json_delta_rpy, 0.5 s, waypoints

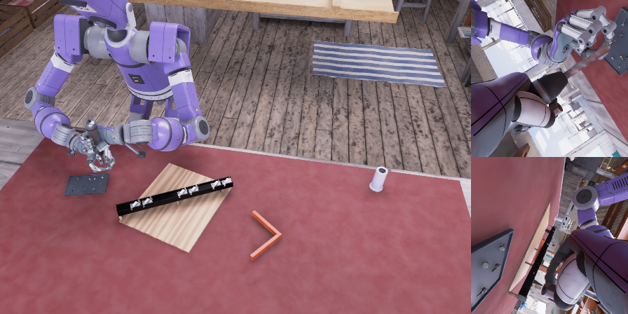R 484 43 79, 79 56 -26, -58 81 0, 0, tips 18 39 107, 19 51 108, 7 44 65, -10 42 57. L 538 17 226, 71 -68 -19, 70 70 10, 0, tips 37 -65 102, 20 -35 72, 5 -34 71, -9 -30 67. Base. Camera 1317 710 1082, -70 -15 -70, -21 98 -1

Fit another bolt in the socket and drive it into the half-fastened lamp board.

{"right": {"position": {"x": -0.3, "y": -0.2, "z": 0.3}, "thumb": {"thumb_x": 0.7, "thumb_y": 3.7, "thumb_z": -1.4}, "index": {"index_x": 1.0, "index_y": -5.0, "index_z": -3.9}, "middle": {"middle_x": -0.1, "middle_y": 0.0, "middle_z": 0.4}, "ring": {"ring_x": 0.0, "ring_y": -0.8, "ring_z": 0.7}}, "left": {"position": {"x": -14.8, "y": -17.1, "z": -5.1}, "rotation": {"roll": -3.2, "pitch": 3.1, "yaw": -10.9}, "thumb": {"thumb_x": -3.0, "thumb_y": -9.0, "thumb_z": -5.2}, "index": {"index_x": 1.6, "index_y": -7.9, "index_z": -17.5}, "middle": {"middle_x": 0.2, "middle_y": -8.0, "middle_z": -15.0}, "ring": {"ring_x": -1.6, "ring_y": -12.0, "ring_z": -16.9}}}
